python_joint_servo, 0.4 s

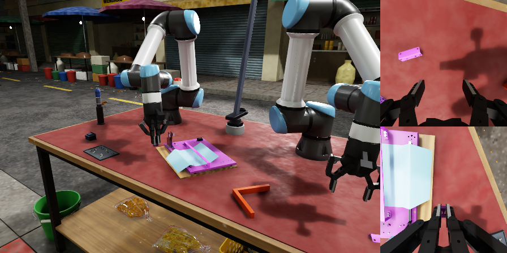R joints 18 15 115 138 83 -45, 531 -100 102, 10 16 -98, 89 -45 2, 8. L joints -42 5 127 134 84 -31, 496 590 93, 10 -6 -99, 18 -98 8, 72. Camera 1262 600 482, -77 -55 -31, -58 81 0
right.servo_j([0.306, 0.263, 2.001, 2.410, 1.446, -0.794])
right.gripper.move(0.008)
left.servo_j([-0.725, 0.086, 2.209, 2.339, 1.458, -0.539])
left.gripper.move(0.072)

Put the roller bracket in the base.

right.servo_j([0.463, 0.400, 1.857, 2.457, 1.444, -0.591])
right.gripper.move(0.000)
left.servo_j([-0.767, 0.263, 2.092, 2.436, 1.539, -0.315])
